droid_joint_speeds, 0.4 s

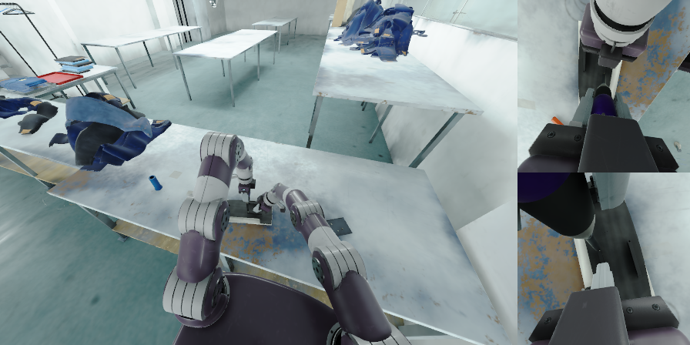R joints -30 84 8 39 44 44 -99, 515 199 58, -7 52 -85, 99 13 0, 0. L joints 7 47 3 95 1 34 -88, 503 245 181, 0 -1 -100, -99 -17 0, 37. Torso joints 765. Base. Camera 22 27 883, 67 21 -71, 31 -95 0

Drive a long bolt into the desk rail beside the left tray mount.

[0.00, 0.00, 0.00, 0.00, 0.00, 0.00, 0.00, 1.00, 0.00, 0.04, 0.02, -0.01, 0.00, -0.04, -0.01, 1.00, 0.000, 0.000, 0.000, 0.000]
